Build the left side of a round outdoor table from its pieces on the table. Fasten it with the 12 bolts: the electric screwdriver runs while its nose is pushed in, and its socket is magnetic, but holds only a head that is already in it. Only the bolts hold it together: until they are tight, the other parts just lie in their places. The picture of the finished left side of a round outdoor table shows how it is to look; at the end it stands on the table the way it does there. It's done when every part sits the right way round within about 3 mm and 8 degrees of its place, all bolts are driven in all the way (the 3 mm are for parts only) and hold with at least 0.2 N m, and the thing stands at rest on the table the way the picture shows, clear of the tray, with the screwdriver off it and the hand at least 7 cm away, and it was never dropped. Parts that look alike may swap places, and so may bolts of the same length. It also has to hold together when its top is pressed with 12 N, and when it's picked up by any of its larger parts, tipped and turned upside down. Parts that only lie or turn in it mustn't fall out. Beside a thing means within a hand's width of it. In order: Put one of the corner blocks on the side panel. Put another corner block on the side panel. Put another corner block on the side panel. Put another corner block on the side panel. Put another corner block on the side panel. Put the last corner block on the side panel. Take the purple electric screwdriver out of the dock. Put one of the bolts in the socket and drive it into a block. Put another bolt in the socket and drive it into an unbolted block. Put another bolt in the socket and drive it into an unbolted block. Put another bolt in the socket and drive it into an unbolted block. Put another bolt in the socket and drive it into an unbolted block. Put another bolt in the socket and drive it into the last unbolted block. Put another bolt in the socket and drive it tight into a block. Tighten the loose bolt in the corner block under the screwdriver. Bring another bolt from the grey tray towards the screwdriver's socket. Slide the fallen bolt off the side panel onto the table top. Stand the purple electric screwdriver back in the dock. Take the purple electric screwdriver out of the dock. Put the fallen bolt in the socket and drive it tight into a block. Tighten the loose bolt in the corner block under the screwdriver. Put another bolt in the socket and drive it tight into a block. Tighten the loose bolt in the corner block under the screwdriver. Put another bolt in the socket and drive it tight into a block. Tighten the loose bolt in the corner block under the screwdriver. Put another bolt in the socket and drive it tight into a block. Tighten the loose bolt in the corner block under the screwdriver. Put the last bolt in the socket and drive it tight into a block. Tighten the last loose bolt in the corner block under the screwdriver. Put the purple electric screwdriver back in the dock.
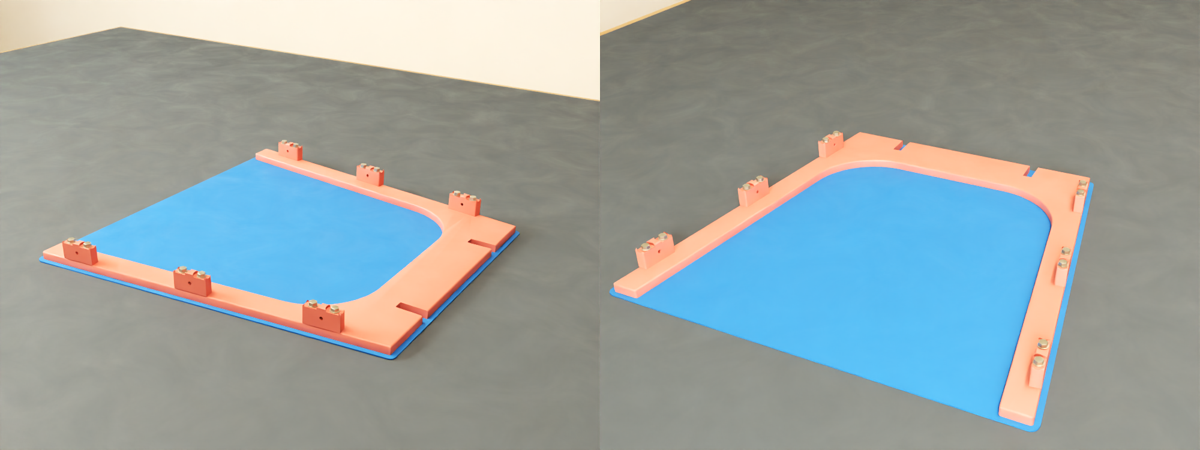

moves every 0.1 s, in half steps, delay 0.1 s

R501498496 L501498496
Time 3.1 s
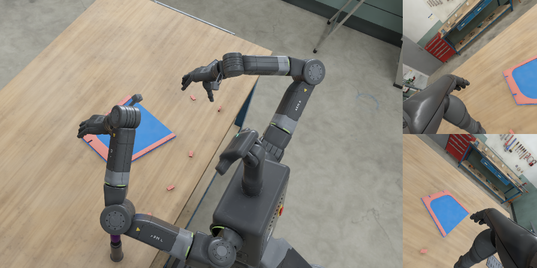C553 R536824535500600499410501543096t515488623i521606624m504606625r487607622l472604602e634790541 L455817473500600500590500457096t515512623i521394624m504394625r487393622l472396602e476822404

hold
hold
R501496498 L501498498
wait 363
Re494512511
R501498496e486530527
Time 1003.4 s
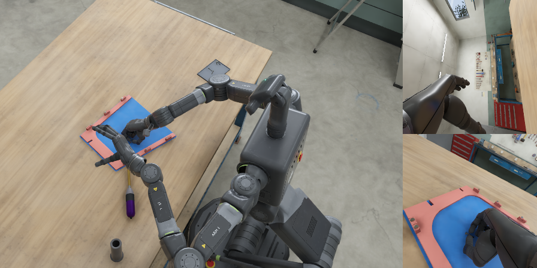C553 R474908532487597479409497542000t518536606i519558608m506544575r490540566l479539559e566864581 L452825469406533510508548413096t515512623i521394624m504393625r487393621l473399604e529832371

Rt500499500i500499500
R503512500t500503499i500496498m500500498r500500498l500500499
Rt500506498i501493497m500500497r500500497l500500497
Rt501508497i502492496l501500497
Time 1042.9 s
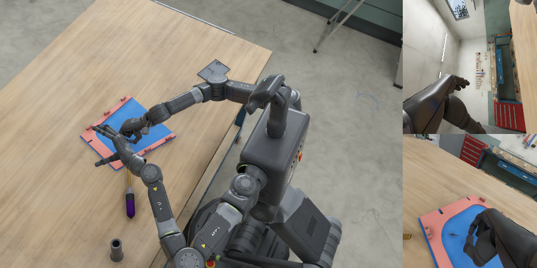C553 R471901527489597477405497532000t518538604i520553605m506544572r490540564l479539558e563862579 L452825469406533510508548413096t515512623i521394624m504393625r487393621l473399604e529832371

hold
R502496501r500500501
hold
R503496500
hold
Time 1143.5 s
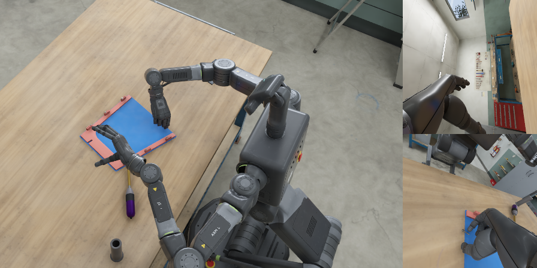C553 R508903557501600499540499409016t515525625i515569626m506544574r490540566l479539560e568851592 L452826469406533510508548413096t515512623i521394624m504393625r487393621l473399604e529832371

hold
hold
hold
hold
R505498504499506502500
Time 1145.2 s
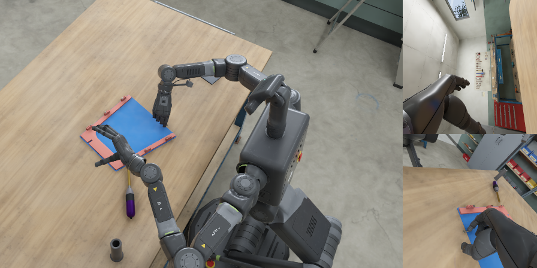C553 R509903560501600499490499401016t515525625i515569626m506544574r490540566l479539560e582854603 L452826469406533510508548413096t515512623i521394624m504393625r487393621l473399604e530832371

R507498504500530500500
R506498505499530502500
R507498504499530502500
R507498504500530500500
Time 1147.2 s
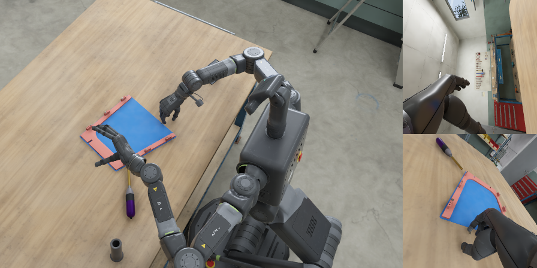C553 R513903562501600499413500450016t515525625i515569626m506544574r490540566l479539560e602851613 L452826469406533510508548413096t515512623i521394624m504393625r487393621l473399604e529833371

hold
Rt500503500i500498500
R500492503t500507500i500494500
R499482504i500494500e499486502
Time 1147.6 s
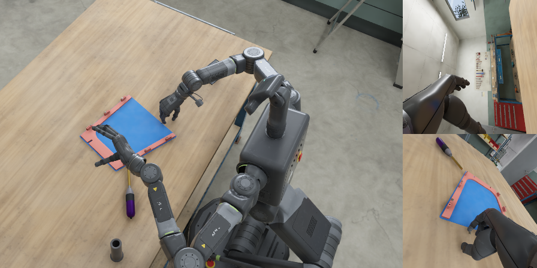C553 R513903562501600499413500450016t515526625i515568626m506544574r490540566l479539560e601851613 L452826469406533510508548413096t515512623i521394624m504393625r487393621l473399604e529833371

R499472507t500503499i500496499
R497468510t500508498i501492498m500500498r500500499l500500499
R498474509t500501500i500498500m500499500r500500501l500499500
R498480506m500500501
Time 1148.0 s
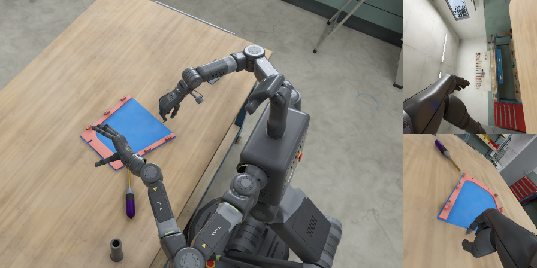C553 R512899563501600499413500450005t515532624i516561625m506544574r490540566l479539560e601849614 L452826469406533510508548413096t515512623i521394624m504393625r487393621l473399604e530832371

R499486504m500500501r500500501
Ri500501500
R502494501
R502496501
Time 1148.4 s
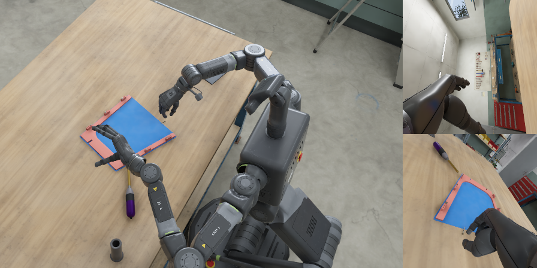C553 R512896564501600499413500450005t515533625i515561626m506543574r490540566l479539560e601848614 L452826469406533510508548413096t515512623i521394624m504393625r487393621l473399604e529832371

hold
hold
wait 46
R502498501500496500500t500504500i500497500
R498498499500482500500t500505500i501495500
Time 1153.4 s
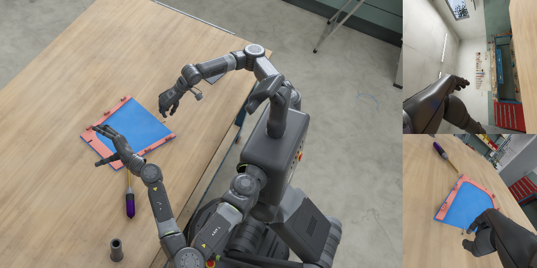C553 R512896564501600499413500450005t515533625i516561625m506544574r490540566l479539560e601847614 L452826469406533510508548413096t515512623i521394624m504393625r487393621l473399604e529832371

R495498496500466500500t500503500i500497500
R494500495500450500500t500505499i501495499m500500499r500500499l500501499
R492500494500442500500t500509497i501492497m500500497r500500497l501501498
R492500494499440502500t501512496i502489496l501500497
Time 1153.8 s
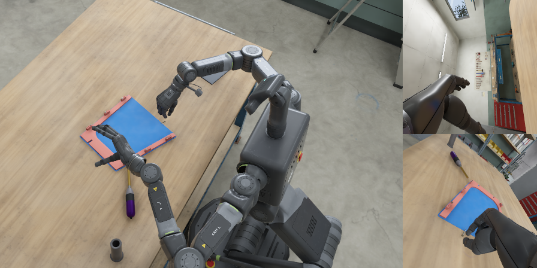C553 R511896563501600499429500430000t515538624i516556625m506544574r490540566l479539559e598848613 L452826469406533510508548413096t515512623i521394624m504393625r487393621l473399604e529832371

R492498494499438502500m500500497r500500497l501500497
R492498494500438500500m500500497r500500497
R491496492500438500500i501494498m500500497r500500497l500500497e442498470
R491496492500438500500m500500497r500500497
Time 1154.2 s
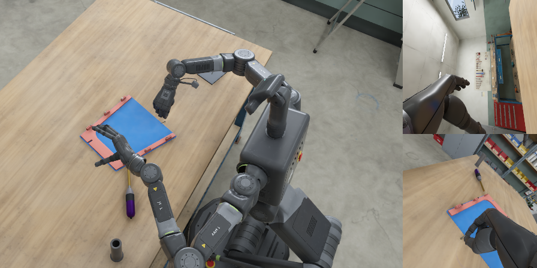C553 R509896562501600499464499407000t515542623i517553624m506544570r490540562l479539556e590851608 L452826469406533510508548413096t515512623i521394624m504393625r487393621l473399604e529832371

R492498494502438501500m500500497r500500497l500500498
R492500494502438501500m500500497r500501497l500501498
R492498494500438500500t500496501i499503501m500500503r500500503l499501504
R492498494500442500500l500500506
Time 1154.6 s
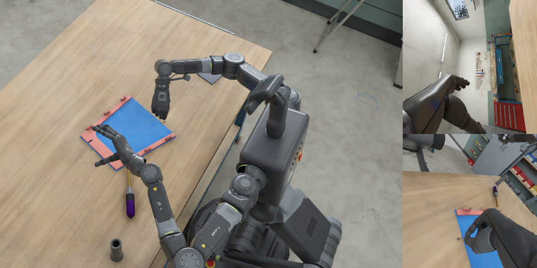C553 R507896560500600499506499400000t515542623i517553624m506544566r490540559l479540553e578850601 L452826469406533510508548413096t515512623i521394624m504393625r487393621l473399604e529833371

R494498495500448500500i499503501l500499506
R497498497500462500500t500498501m500500502r500500502
R500498500500476500500m500500502r500500502
R502498501502486501500m500500502r500500502e487488487
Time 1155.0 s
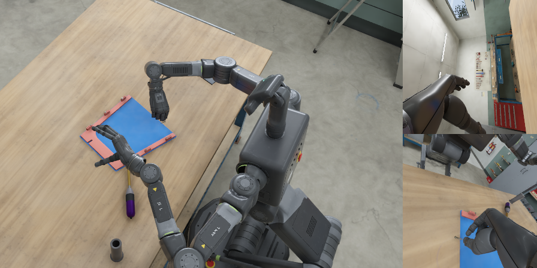C553 R506896560501600499537498407000t515538624i516556625m506544571r490540563l479539559e568849593 L452826469406533510508548413096t515512623i521394624m504393625r487393621l473399604e529833371

R503498500502492501500m500500502r500500502
Rm500500502
Rm500500502
hold
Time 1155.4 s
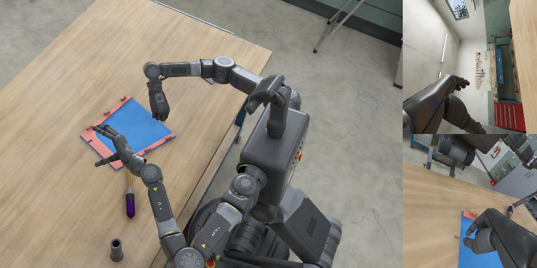C553 R506896559500600499541499409000t515538625i516556625m506544573r490540565l479539560e567847591 L452826469406533510508548413096t515512623i521394624m504393625r487393621l473399604e530832371

R502498501
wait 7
R504500501
R507506504
R509508505
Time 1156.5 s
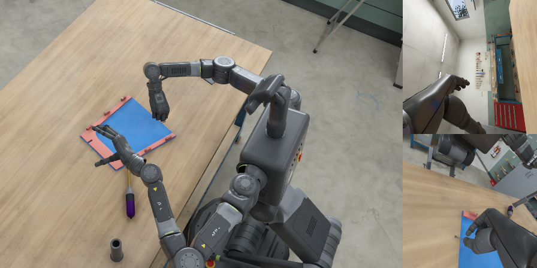C553 R506896559500600499541499409000t515538625i516556625m506544574r490540566l479539560e567847591 L452826469406533510508548413096t515512623i521394624m504393625r487393621l473399604e530832371

R511508506
R509506505
R509506505
R509506505
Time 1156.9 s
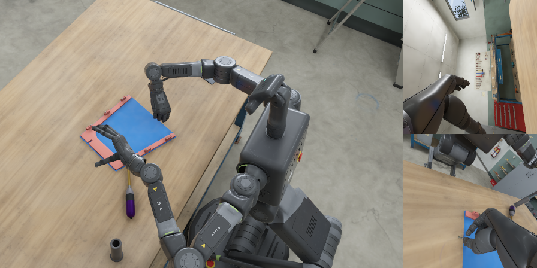C553 R507898560500600499541499409000t515538625i516556625m506544574r490540566l479539560e568849592 L452826469406533510508548413096t515512623i521394624m504393625r487393621l473399604e530832371

R509508505
R506508502
R503508503
R502508501
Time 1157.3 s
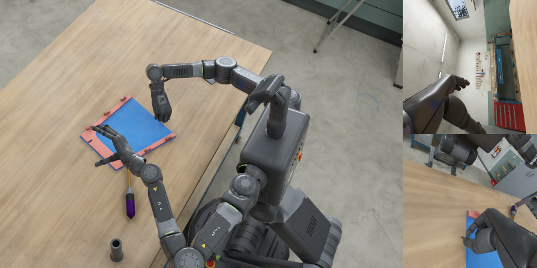C553 R508900561500600499541499409000t515538625i516556625m506544574r490540566l479539560e569850593 L452826469406533510508548413096t515512623i521394624m504393625r487393621l473399604e530832371

R503510500
R503510500
R504508501
R503504503
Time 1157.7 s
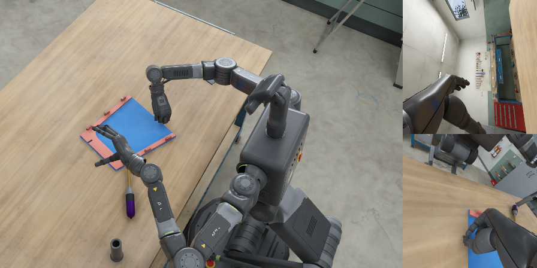C553 R508902561500600499541499409000t515538625i516556625m506544574r490540566l479539560e569851593 L452826469406533510508548413096t515512623i521394624m504393625r487393621l473399604e530832371

R502502501500498500500
hold
R503500500
R503502500
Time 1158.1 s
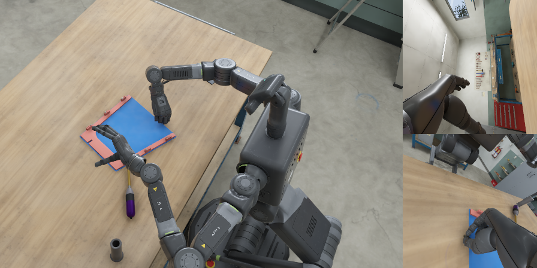C553 R508903561501600499542499409000t515538625i516556625m506544574r490540566l479539560e569851592 L452826469406533510508548413096t515512623i521394624m504393625r487393621l473399604e530832371

hold
R503498500
hold
hold
R502498501
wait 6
R506498502
R509498505
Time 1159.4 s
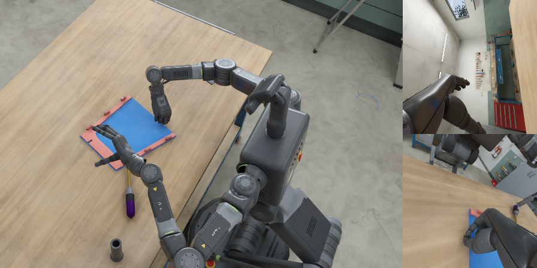C553 R508903561501600499542499409000t515538624i516556625m506544574r490540566l479539560e569851592 L452826469406533510508548413096t515512623i521394624m504393625r487393621l473399604e530832371

R511496506
R511496509
R511498509
R512498507
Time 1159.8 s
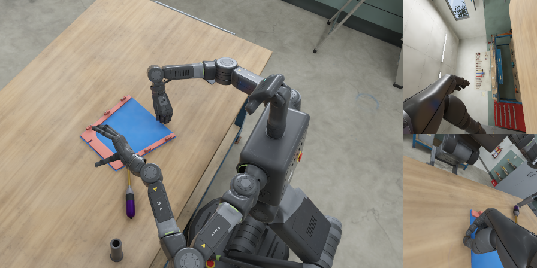C553 R510903562500600499542499409000t515538624i516556625m506544574r490540566l479539560e570851594 L452826469406533510508548413096t515512623i521394624m504393625r487393621l473399604e530832371

R512498504
R511498506
R511498506
R511498506
